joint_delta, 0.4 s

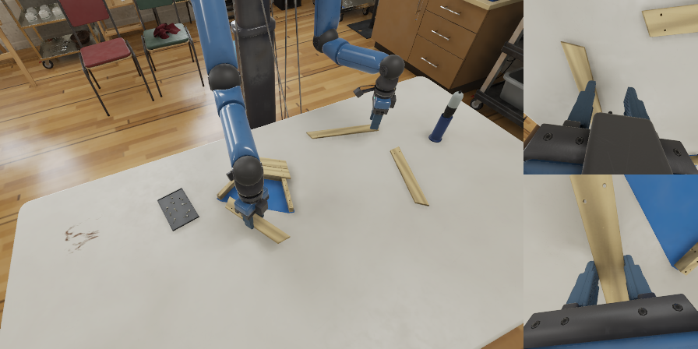R joints 9 29 56 0 -85 -38, 594 -300 64, 0 0 -100, -48 88 0, 38. L joints 9 -4 106 0 -102 45, 404 269 91, -1 0 -100, 81 -58 0, 44. Torso joints 749. Base. Camera 1055 -421 832, -61 21 -76, 38 92 -6

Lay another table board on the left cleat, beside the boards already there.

R486446589499465760462 B500500500
